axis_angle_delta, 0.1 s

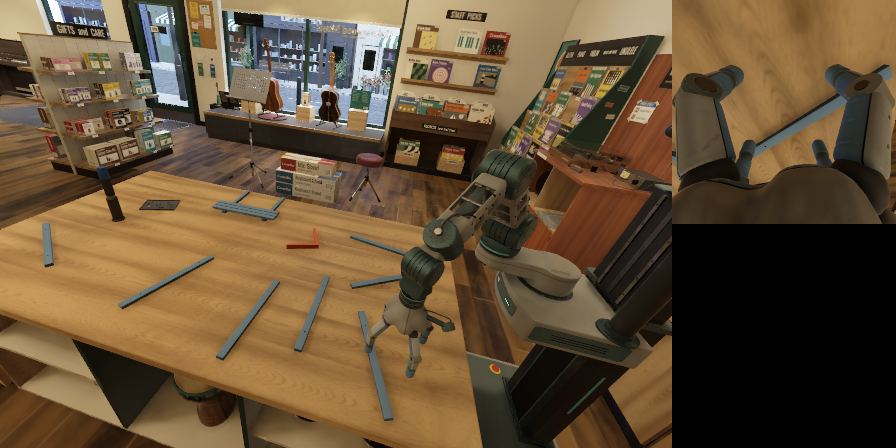R 487 306 60, 0 0 -100, 88 47 0, 137, tips 0 -78 158, 79 0 158, 0 78 158, -79 0 158. Base. Camera 589 825 695, 16 -84 -51, -96 -25 10

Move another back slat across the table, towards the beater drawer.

position: 2.6 0.9 0.7; rotation: 0.00 0.00 1.00 6.5; gripper: 11.6; thumb: 0.0 1.1 0.0; index: -1.1 0.0 0.0; middle: 0.0 -1.2 0.0; ring: 1.1 0.0 0.0
base: 0.0 0.0 0.0
